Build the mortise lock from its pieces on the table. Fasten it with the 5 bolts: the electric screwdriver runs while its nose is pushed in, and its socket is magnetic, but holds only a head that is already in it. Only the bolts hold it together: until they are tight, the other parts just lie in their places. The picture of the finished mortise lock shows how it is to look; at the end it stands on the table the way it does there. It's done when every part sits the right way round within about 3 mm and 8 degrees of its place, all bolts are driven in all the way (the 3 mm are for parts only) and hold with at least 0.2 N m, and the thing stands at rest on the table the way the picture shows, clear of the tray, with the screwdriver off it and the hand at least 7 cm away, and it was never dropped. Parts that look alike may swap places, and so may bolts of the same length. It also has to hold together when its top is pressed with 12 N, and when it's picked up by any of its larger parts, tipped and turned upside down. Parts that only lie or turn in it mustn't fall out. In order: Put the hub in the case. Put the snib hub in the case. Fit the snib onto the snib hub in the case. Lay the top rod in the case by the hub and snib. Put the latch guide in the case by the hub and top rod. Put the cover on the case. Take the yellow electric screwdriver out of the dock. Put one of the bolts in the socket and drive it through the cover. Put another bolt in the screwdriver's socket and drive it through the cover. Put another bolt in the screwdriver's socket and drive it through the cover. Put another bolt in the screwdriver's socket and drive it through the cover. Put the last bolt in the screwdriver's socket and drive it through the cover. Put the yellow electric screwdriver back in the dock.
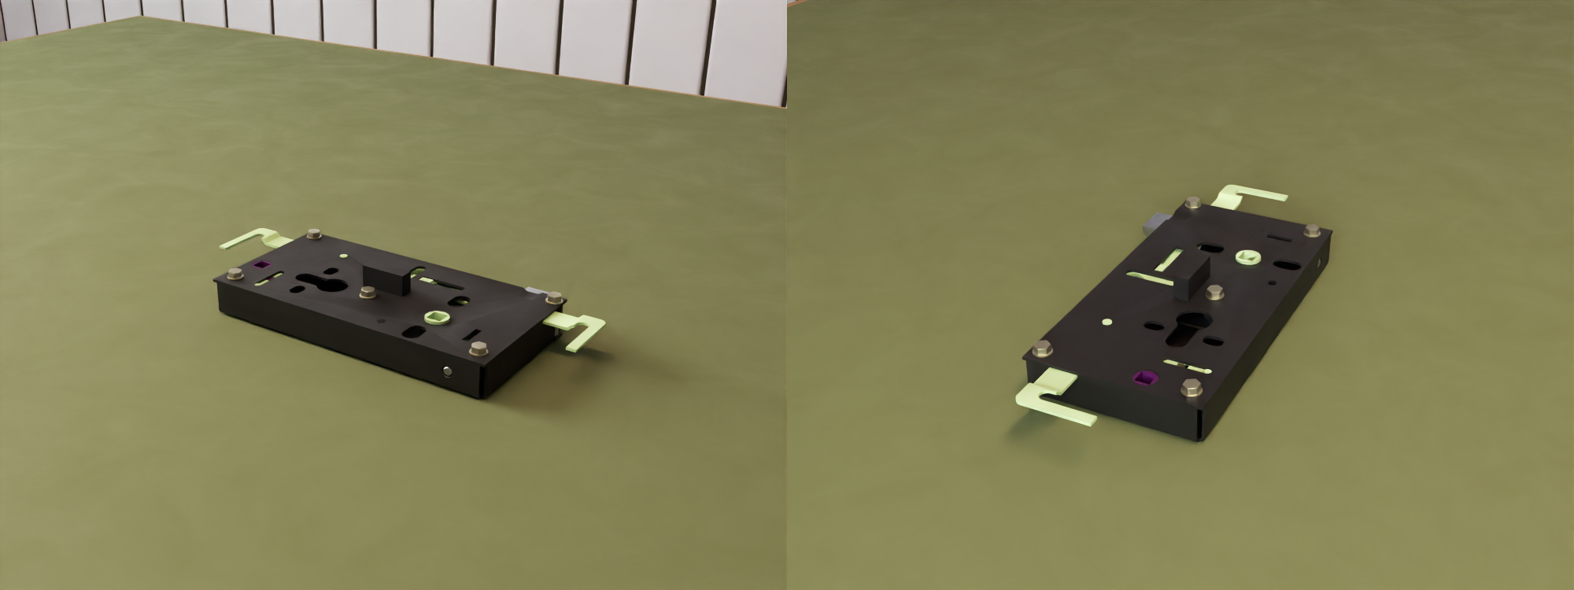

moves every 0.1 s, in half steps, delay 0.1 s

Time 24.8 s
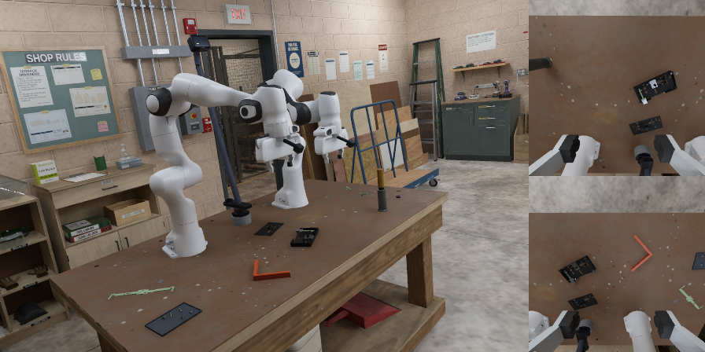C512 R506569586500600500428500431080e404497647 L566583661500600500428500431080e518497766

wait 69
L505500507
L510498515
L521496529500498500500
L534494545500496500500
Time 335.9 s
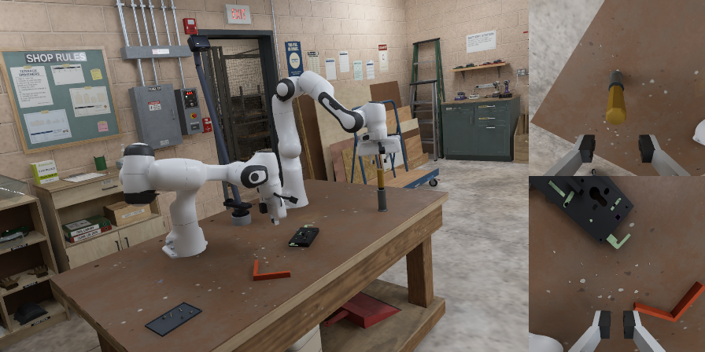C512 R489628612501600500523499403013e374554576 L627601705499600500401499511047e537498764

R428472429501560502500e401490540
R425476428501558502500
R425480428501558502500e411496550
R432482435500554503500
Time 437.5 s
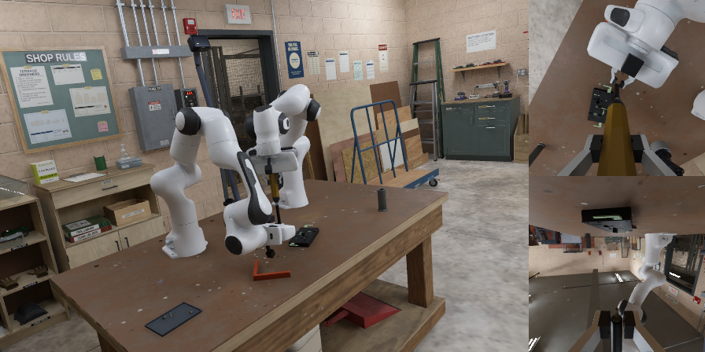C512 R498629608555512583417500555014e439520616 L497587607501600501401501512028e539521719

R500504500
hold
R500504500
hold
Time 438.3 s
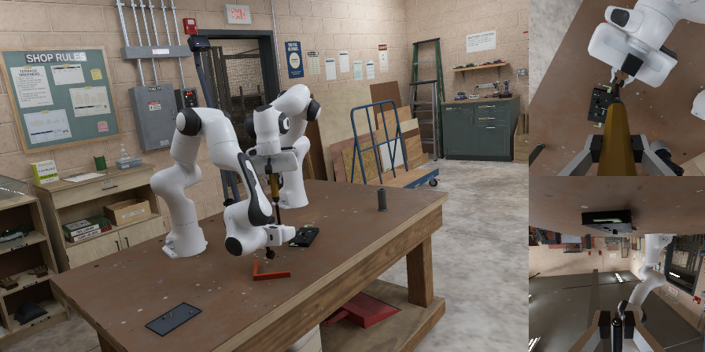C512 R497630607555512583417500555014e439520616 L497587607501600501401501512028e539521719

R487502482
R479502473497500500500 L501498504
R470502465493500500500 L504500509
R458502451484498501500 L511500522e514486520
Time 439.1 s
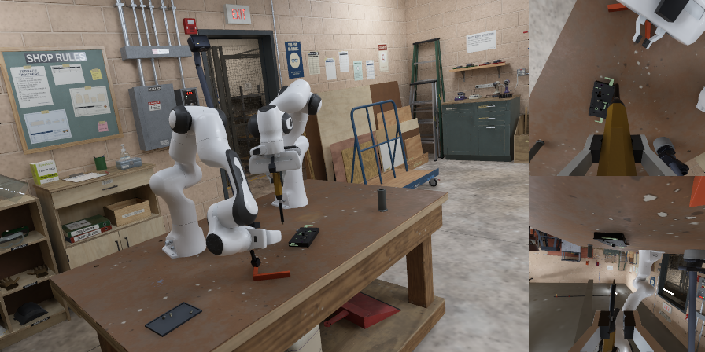C512 R482631590553529579416511552014e434518614 L502588618501600500401501512028e541515727

R423502425456490504500 L540516599
R423506425455488505500 L541522601
R422510423456488507500 L541526601
R423512425457486505500 L542534598
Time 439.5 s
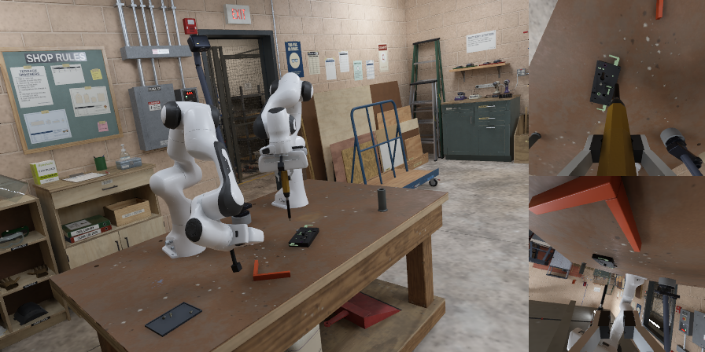C512 R466632574546555570412524540014e428513615 L510592639500600500401500513028e535502747

R420516424459484507500e491492504 L541538593
R420516424457484508500 L540534584
R422520423458482510500 L533532575
R422522423458480510500 L523534557
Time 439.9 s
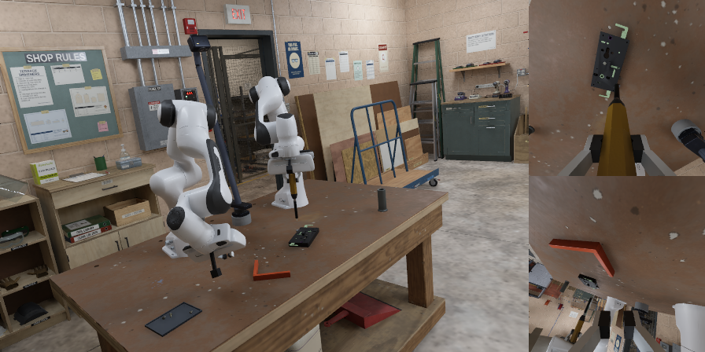C512 R448635558536576554407530521014e425512615 L518600658500600500401500512028e507499764

R423526425461480510500 L516536540
R423526425462480512500 L509532523
R424526426463480514500e515514487 L502526510
R424528426463480514500 L500520503
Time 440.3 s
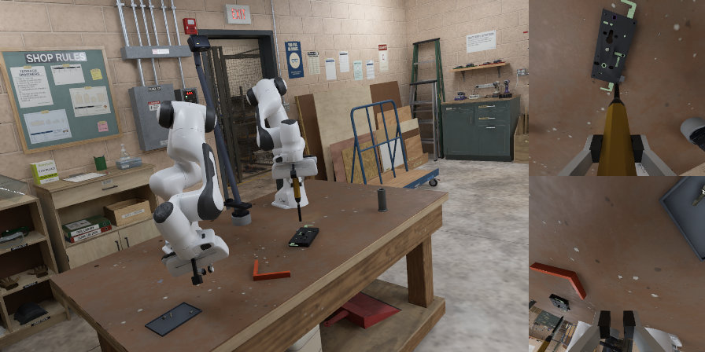C512 R430640540522592533403524496014e426514612 L522608665501600500401500512028e504499768

R424532426464480515500 L500512500
R425536428465480517500
R429536430467480516500 L500500500
R440538439472482515500
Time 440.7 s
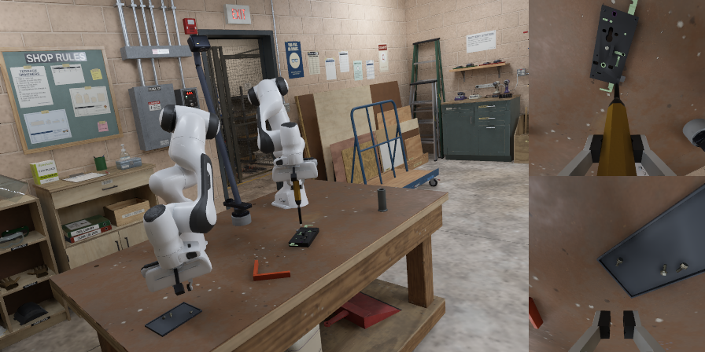C512 R414647524508599512403511477014e428520605 L522610665500600500401500512028e505499766

R452540453478486513500
R468538469484490509500
R479534481489496505500
R491526491493498505500
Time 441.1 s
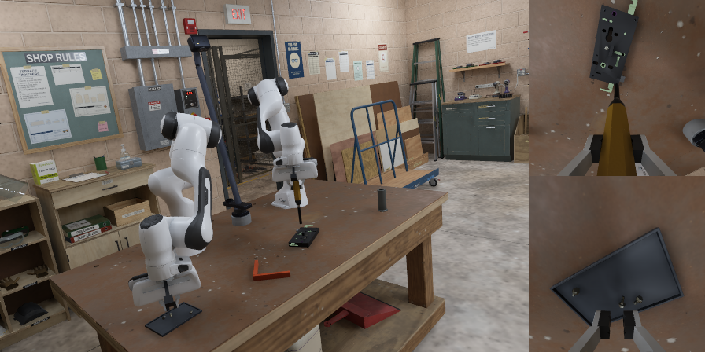C512 R406655517501600501405501468014e429526599 L522610665500600500401500512028e505499766

R499518498
R500508500
hold
hold
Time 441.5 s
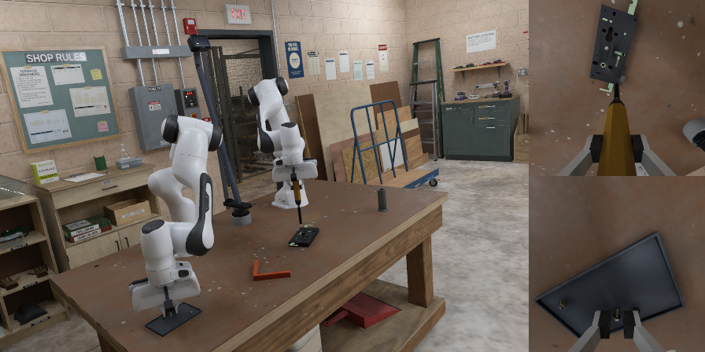C512 R406657516499600500405499468014e430528598 L522610665500600500401500512028e505499766

hold
hold
hold
hold
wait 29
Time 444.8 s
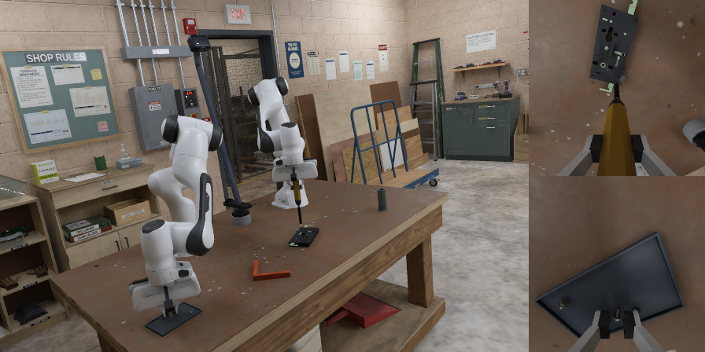C512 R406657516499600500405499468014e430528598 L522610665500600500401500512028e505499766

hold
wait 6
L502500499
L502506499
L500510500
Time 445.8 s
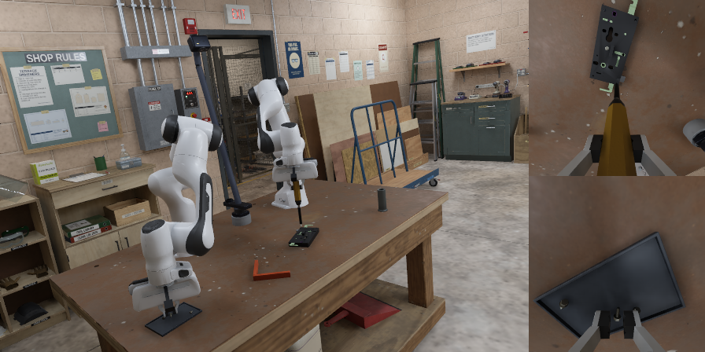C512 R406657516499600500405499468014e430528598 L522610665501600500401500512028e505499766

L500508500
L502504499498500501500
L503500500
hold
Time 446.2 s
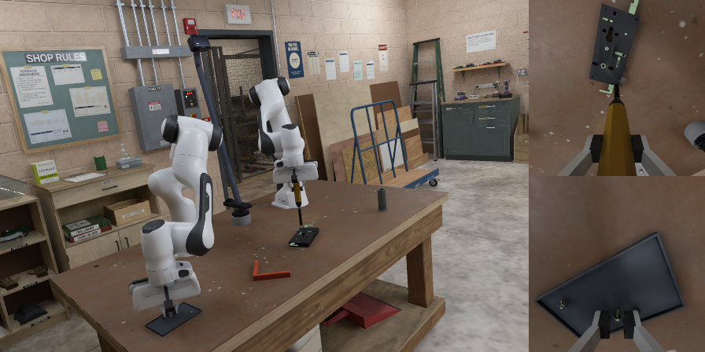C512 R406657516499600500405499468014e430528598 L522612665500600500401500512028e507499765

L498500501
hold
L497500500
hold
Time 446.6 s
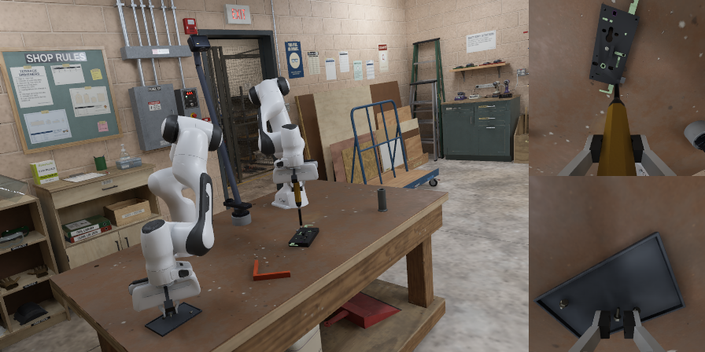C512 R406657516499600500405499468014e430528598 L522612665500600500401500512028e507499765

L500500497
L503502498
L503502500
L501502504
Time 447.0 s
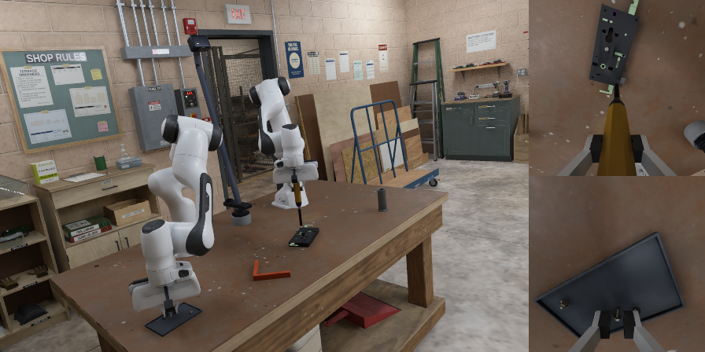C512 R406657516499600500405499468014e430528598 L522612665500600500401500512028e507499765

hold
L497502502
L497504500
L499504498
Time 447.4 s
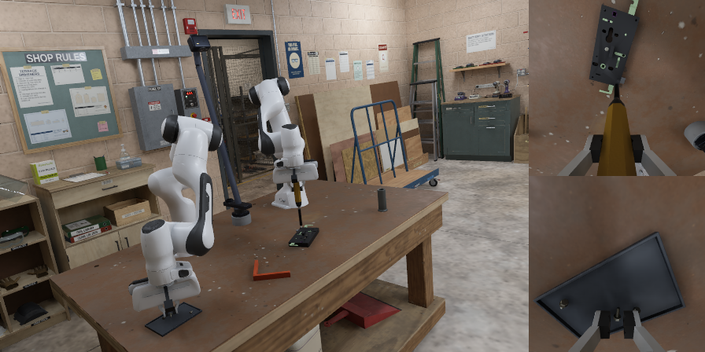C512 R406657516499600500405499468014e430528598 L522612665500600500401501512028e507499765

L503504498
hold
L502504503500500500500
hold
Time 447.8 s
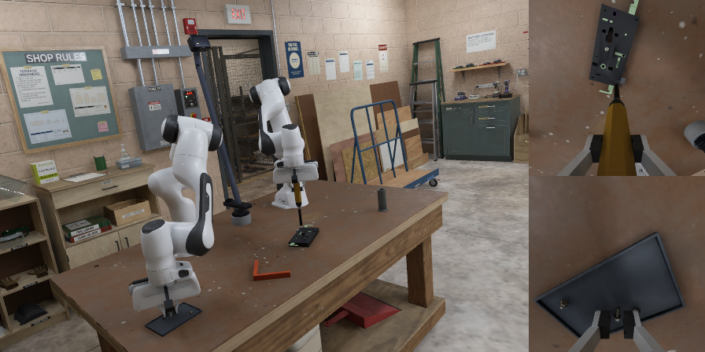C512 R406657516499600500405499468014e430528598 L522612665500600500401500512028e508499764

L496504505
hold
L497506500
hold
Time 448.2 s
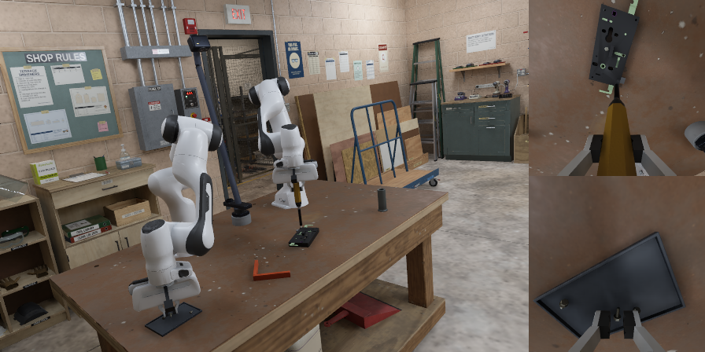C512 R406657516499600500405499468014e430528598 L522612665501600500401501512028e507499765

L503506500
hold
hold
hold
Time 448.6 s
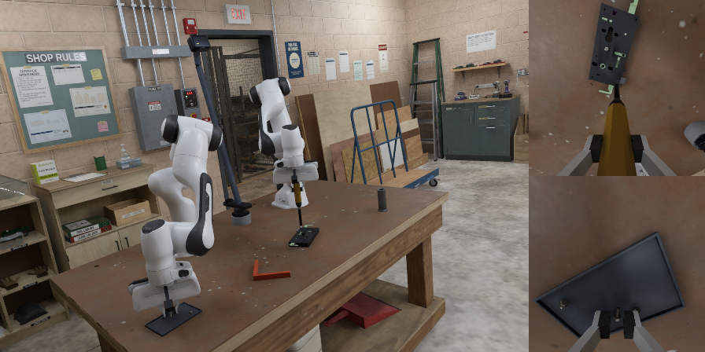C512 R406657516499600500405499468014e430528598 L522613665500600500401500512028e508499764

hold
hold
hold
hold
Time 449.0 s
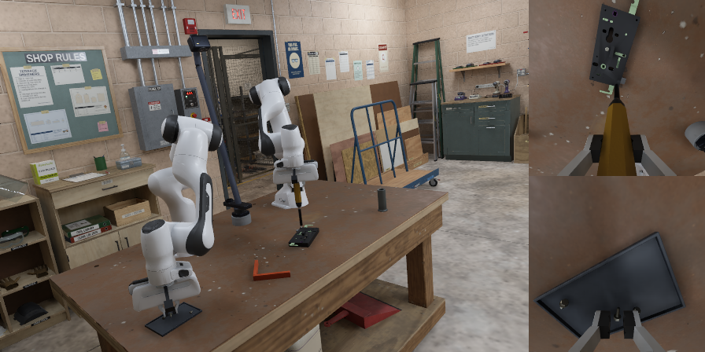C512 R406657516499600500405499468014e430528598 L522613665500600500401500512028e507499765

L500500503
L498496501e490502502
L498494501
L500492500
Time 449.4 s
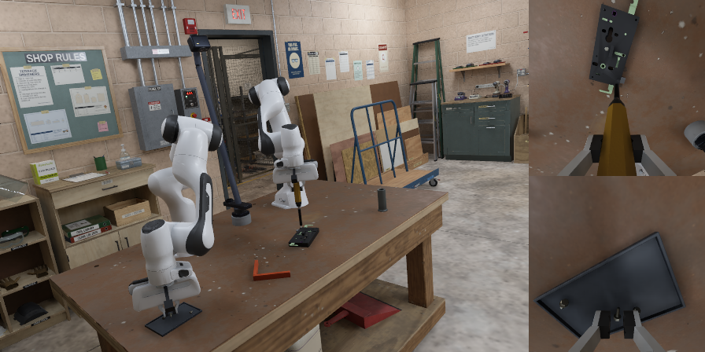C512 R406657516499600500405499468014e430528598 L522612665500600500401500512028e506499765

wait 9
L500498500
hold
hold
hold
hold
hold
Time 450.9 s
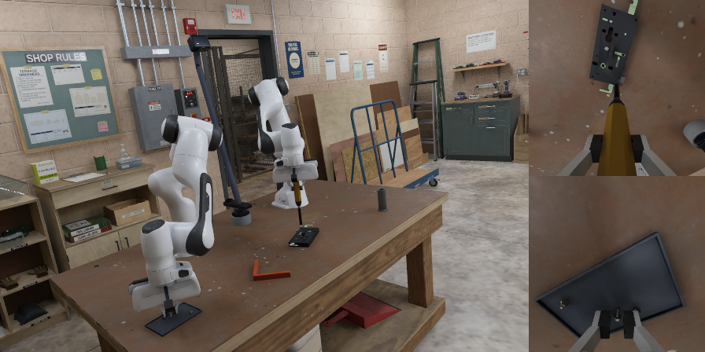C512 R406657516499600500405499468014e430528598 L522611665500600500401500512028e506499766

hold
hold
hold
hold
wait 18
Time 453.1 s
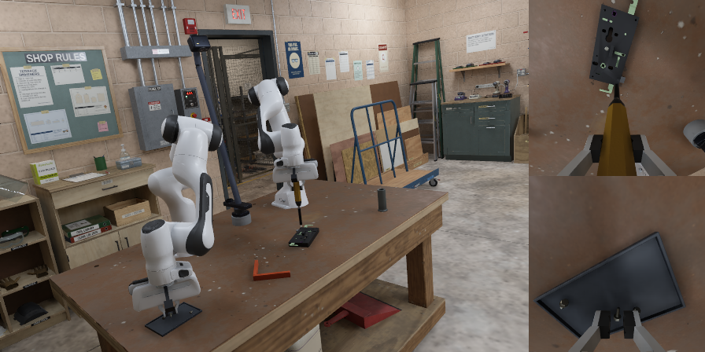C512 R406657516499600500405499468014e430528598 L522611665500600500401500512028e506499766

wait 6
L500502500
L502504499
L502504499
hold
L498500501
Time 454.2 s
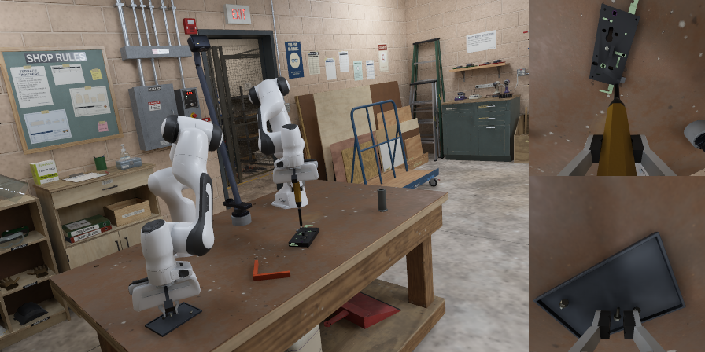C512 R406657516499600500405499468014e430528598 L522612665500600500401500512028e507499765

hold
L500500503
hold
L503502500
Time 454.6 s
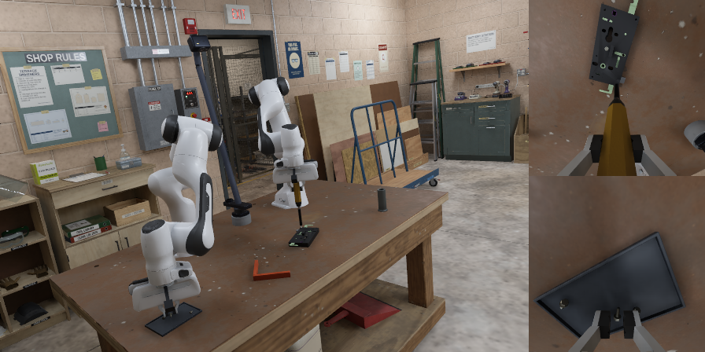C512 R406657516499600500405499468014e430528598 L522612665500600500401500512028e506499765

L503502498
L502502496
L498502497
L496502501
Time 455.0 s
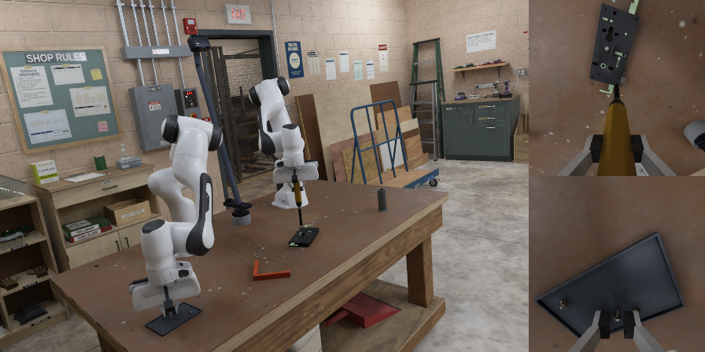C512 R406657516499600500405499468014e430528598 L522612665500600500401500512028e507499765

L495502503
L501504504
L505504504
L506504501
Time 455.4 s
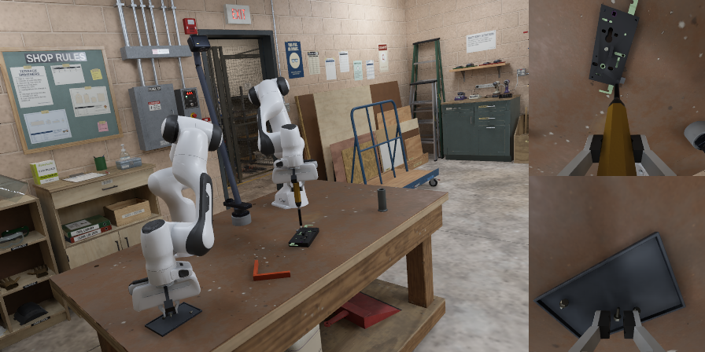C512 R406657516499600500405499468014e430528598 L522612665500600500401500512028e506499765

L502502496
L498502497
L494504499
L495504503
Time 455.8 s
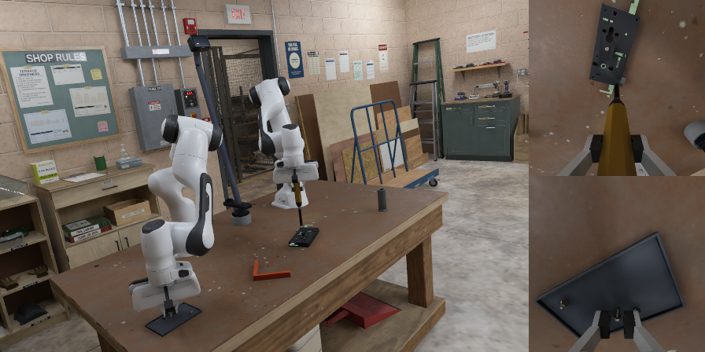C512 R406657516499600500405499468014e430528598 L522612665500600500401500512028e507499764

L499504506
L501506504
L504506502
L503506500
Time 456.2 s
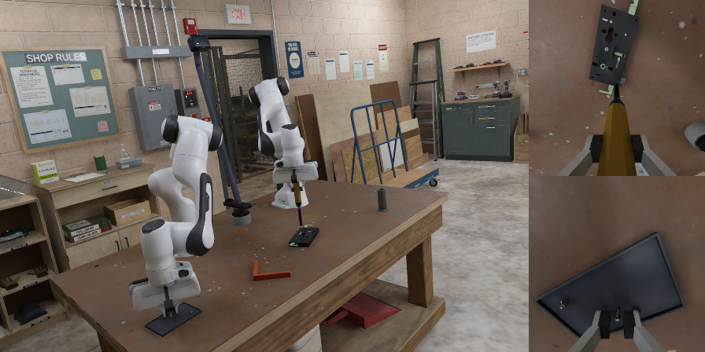C512 R406657516499600500405499468014e430528598 L522613665500600499401500512028e507499765

L500506500
hold
hold
hold
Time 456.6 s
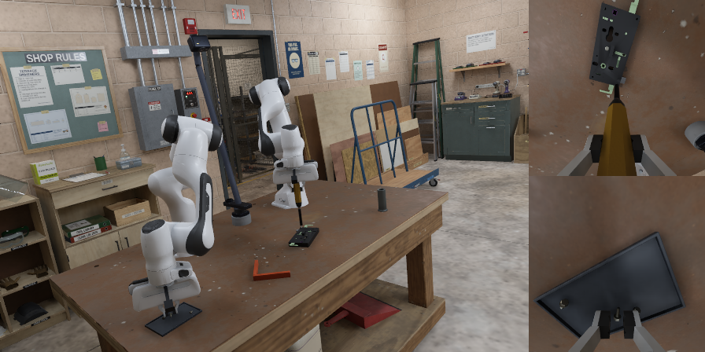C512 R406657516499600500405499468014e430528598 L522613665501600500401501512028e507499764

hold
hold
hold
L500502503
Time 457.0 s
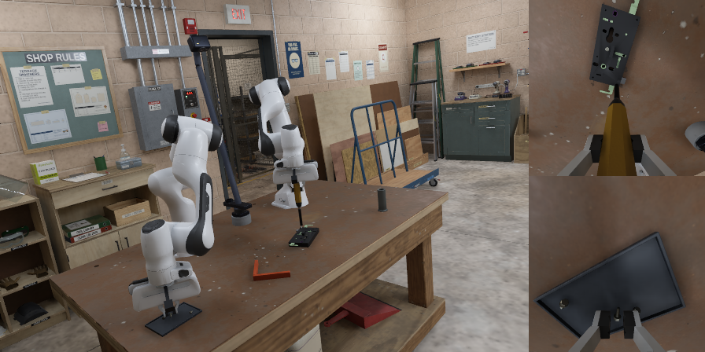C512 R406657516499600500405499468014e430528598 L522613665500600500401500512028e507499765

L498498501
L500494500
L500492500
hold
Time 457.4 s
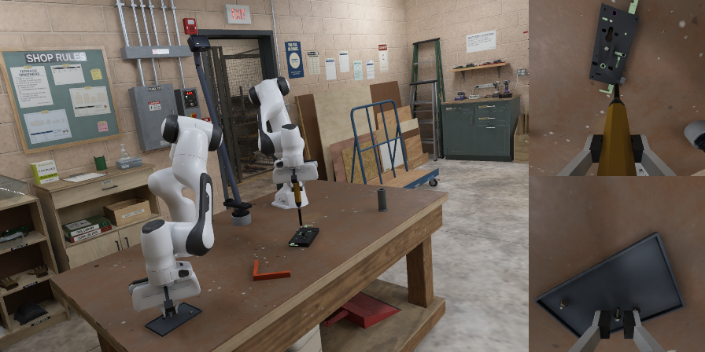C512 R406657516499600500405499468014e430528598 L522612665500600500401500512028e506499765

hold
hold
hold
hold
hold
hold
hold
L500498500
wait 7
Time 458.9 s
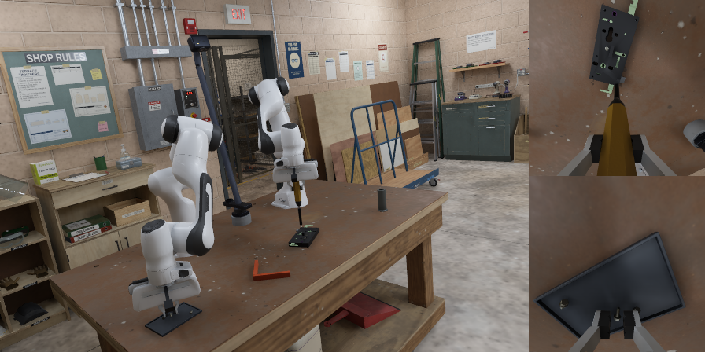C512 R406657516499600500405499468014e430528598 L522611665500600500401500512028e506499766

hold
hold
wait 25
L500500500
L500504500
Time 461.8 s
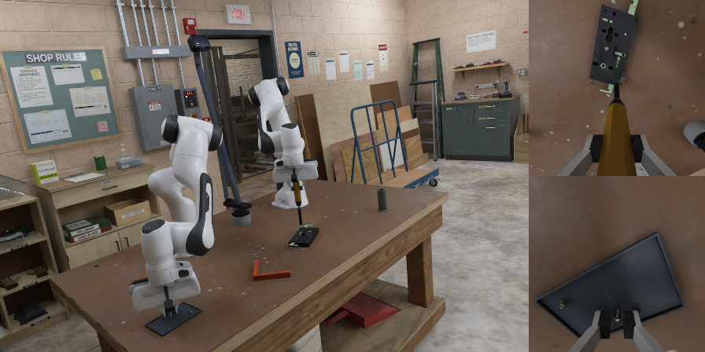C512 R406657516499600500405499468014e430528598 L522611665500600500401500512028e506499765

hold
L502502499
L501500502
hold
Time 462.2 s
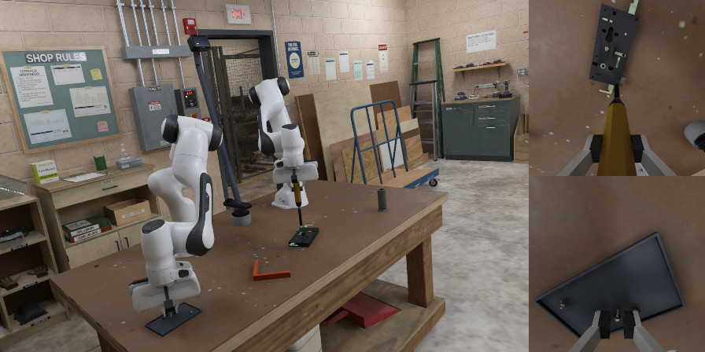C512 R406657516499600500405499468014e430528598 L522612665500600500401500512028e507499765

L497500502
L496500498
hold
L502500496
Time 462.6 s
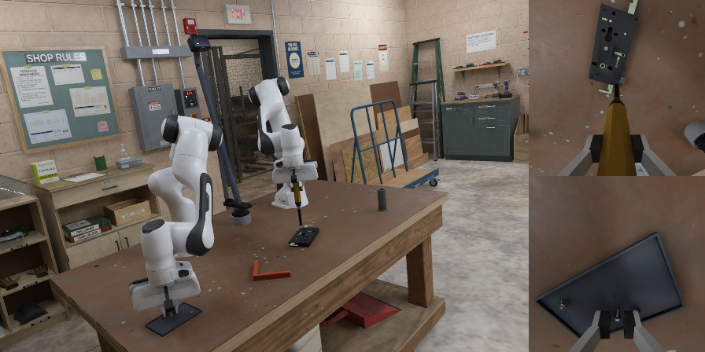C512 R406657516499600500405499468014e430528598 L521612665500600500401500512028e506499765

L504502499
L506502501
L501502504
L496502505
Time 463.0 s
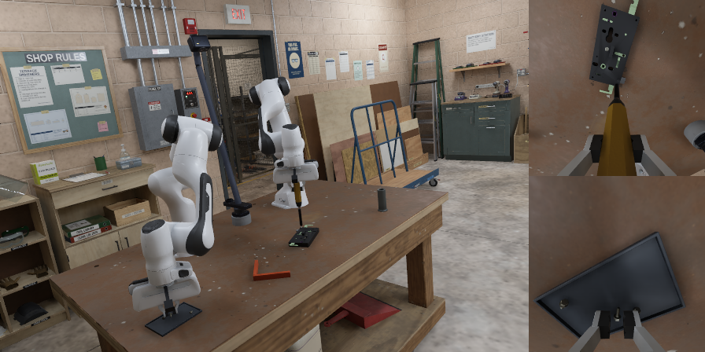C512 R406657516499600500405499468014e430528598 L522612665500600500401500512028e507499765

L495502503
L496504498
L499504496
L503502498
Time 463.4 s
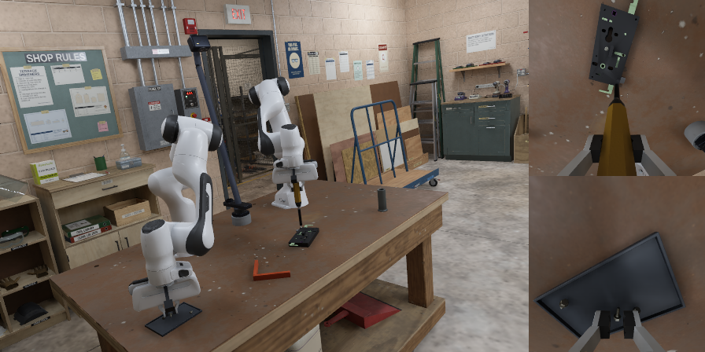C512 R406657516499600500405499468014e430528598 L521612665501600500401501512028e507499765

L506504501
L503504505
L499504506
L493504505
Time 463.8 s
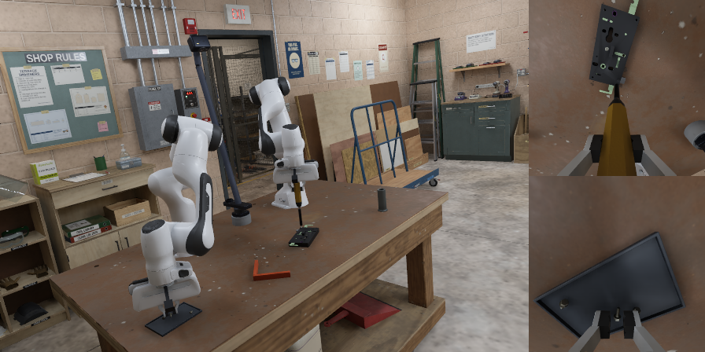C512 R406657516499600500405499468014e430528598 L522612665500600499401500512028e507499765

L496506501
L499506498
L502506499
L501506502
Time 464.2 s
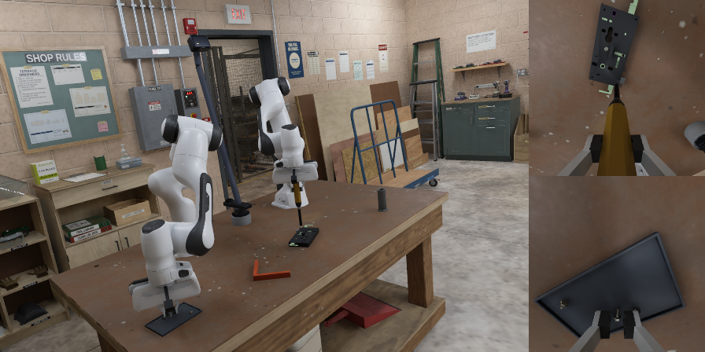C512 R406657516499600500405499468014e430528598 L522613665500600500401500512028e507499764

hold
hold
L501506502
hold
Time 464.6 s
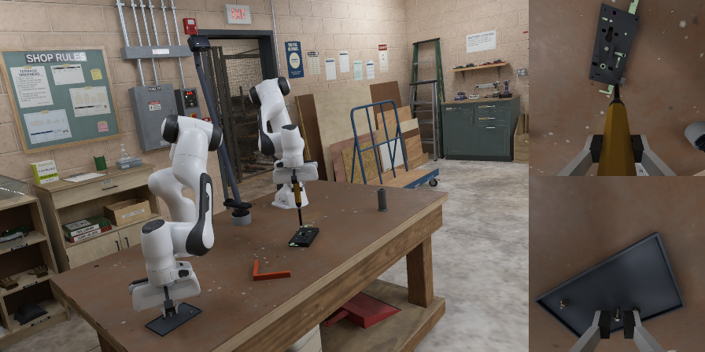C512 R406657516499600500405499468014e430528598 L522613665500600500401500512028e507499764

hold
hold
L498500501
L498496501
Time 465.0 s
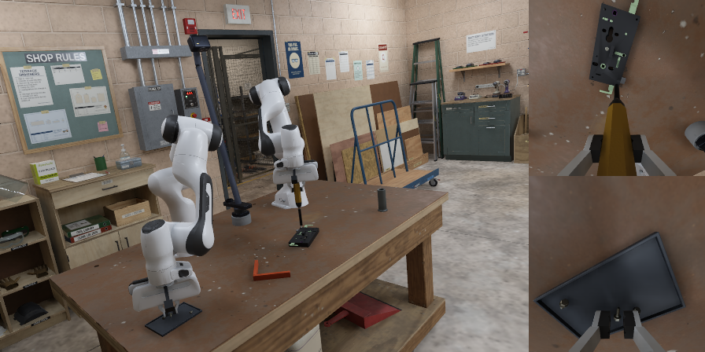C512 R406657516499600500405499468014e430528598 L522612665500600500401500512028e507499765

L498494501
L500494500
hold
hold
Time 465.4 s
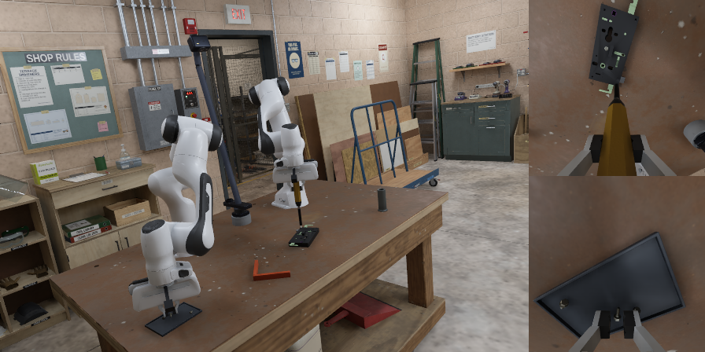C512 R406657516499600500405499468014e430528598 L522612665500600500401500512028e506499765

L500496500
hold
hold
hold
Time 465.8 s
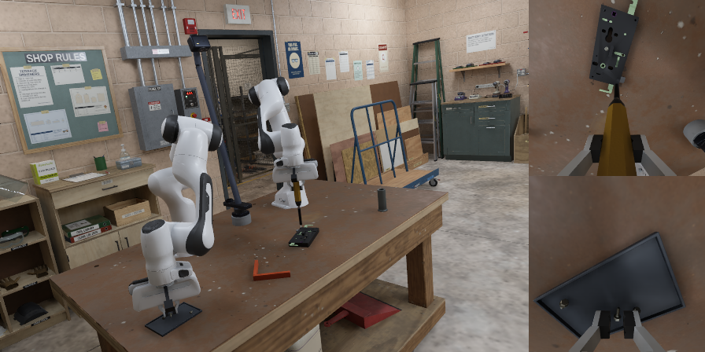C512 R406657516499600500405499468014e430528598 L522611665500600500401500512028e506499766

hold
hold
hold
hold
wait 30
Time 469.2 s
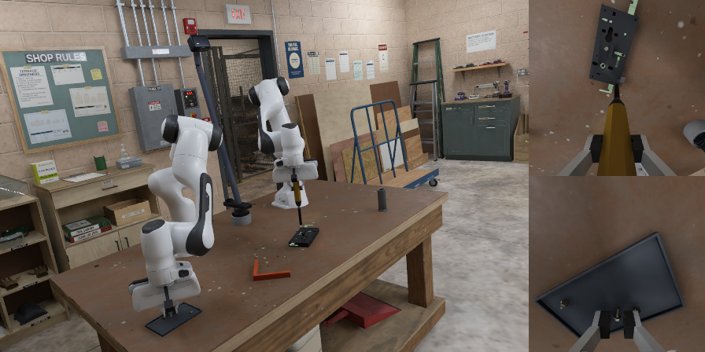C512 R406657516499600500405499468014e430528598 L522611665500600500401500512028e506499766

hold
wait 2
L502502499
L502504499
L500504500
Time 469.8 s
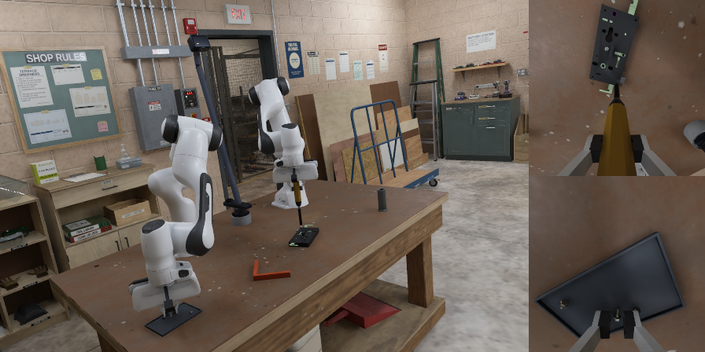C512 R406657516499600500405499468014e430528598 L522612665500600500401500512028e506499765

hold
L497500500
L498500501
L500500503
